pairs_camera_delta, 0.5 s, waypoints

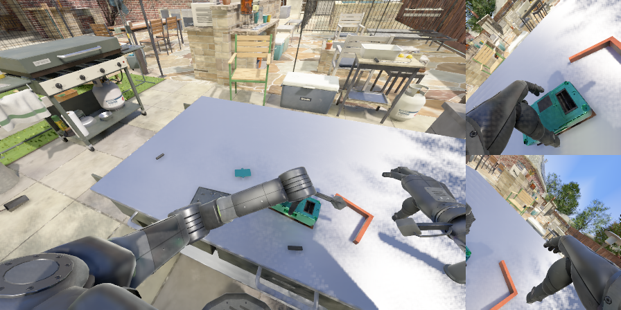R 439 111 472, 19 34 92, 12 -94 33, 96, tips 15 -13 123, 21 105 124, 4 106 125, -13 107 122, -28 105 102. L 222 155 608, 1 73 69, -50 60 -62, 96, tips 15 11 123, 24 -104 125, 6 -104 125, -10 -40 66, -21 -39 59. Base. Head 22 40. Camera 603, -2 -73 -69

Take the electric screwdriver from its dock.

R: position x=+0 y=+0 z=+0 thumb thumb_x=+0 thumb_y=+0 thumb_z=+0 middle middle_x=+0 middle_y=+0 middle_z=+0 little little_x=+0 little_y=-1 little_z=+0 | L: position x=-1 y=-26 z=-26 thumb thumb_x=+0 thumb_y=+0 thumb_z=+0 index index_x=+0 index_y=+0 index_z=+0 ring ring_x=+0 ring_y=+0 ring_z=+0 little little_x=+0 little_y=+0 little_z=+0 | base forward=+0 left=+0 turn_left=+0.0
